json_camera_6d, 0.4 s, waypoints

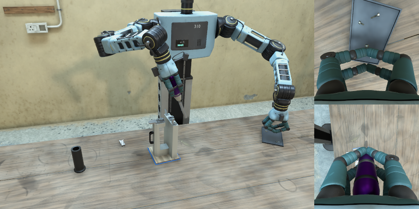R 72 -53 922, 36 79 50, 21 45 -87, 0, tips 20 -6 129, 19 5 131, -19 10 129, -19 -11 130. L 576 136 1183, 0 88 48, 99 7 -13, 0, tips 19 5 108, 19 -5 108, -19 -5 108, -19 5 108. Base. Camera 709, 0 -89 -46
{"right": {"position": [0.072, -0.053, 0.922], "rotation": [0.908, -0.419, 0.004, 0.213, 0.451, -0.867], "gripper": 0.000, "thumb": [0.020, -0.006, 0.129], "index": [0.019, 0.005, 0.131], "middle": [-0.019, 0.010, 0.129], "ring": [-0.019, -0.011, 0.130]}, "left": {"position": [0.576, 0.136, 1.183], "rotation": [0.148, -0.473, 0.869, 0.989, 0.069, -0.131], "gripper": 0.000, "thumb": [0.019, 0.005, 0.108], "index": [0.019, -0.005, 0.108], "middle": [-0.019, -0.005, 0.108], "ring": [-0.019, 0.005, 0.108]}, "base": [0.000, 0.000, 0.000]}

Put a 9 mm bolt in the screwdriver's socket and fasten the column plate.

{"right": {"position": [0.068, -0.037, 0.931], "rotation": [0.731, -0.660, -0.171, 0.206, 0.452, -0.868], "gripper": 0.000, "thumb": [0.019, 0.001, 0.126], "index": [0.019, -0.010, 0.123], "middle": [-0.019, -0.002, 0.124], "ring": [-0.019, 0.003, 0.124]}, "left": {"position": [0.560, 0.115, 1.166], "rotation": [0.471, -0.421, 0.776, 0.882, 0.226, -0.413], "gripper": 0.001, "thumb": [0.019, -0.002, 0.102], "index": [0.019, 0.006, 0.099], "middle": [-0.019, 0.006, 0.099], "ring": [-0.019, -0.006, 0.099]}, "base": [0.000, 0.000, 0.000]}
